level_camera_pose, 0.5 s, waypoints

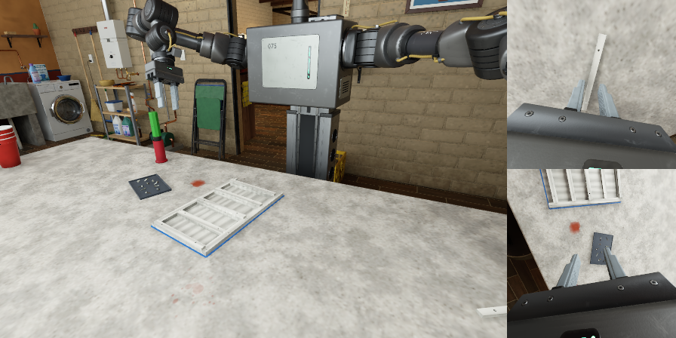R -269 139 844, 8 92 -39, -53 -29 -80, 44. L 423 345 302, 0 100 0, -7 0 100, 26. Base. Camera 388, -1 40 92, 100 3 0
R433535461508592461447471420044 L606586325500600500493500600026 B500500500

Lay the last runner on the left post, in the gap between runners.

L605594326500600500493500600026
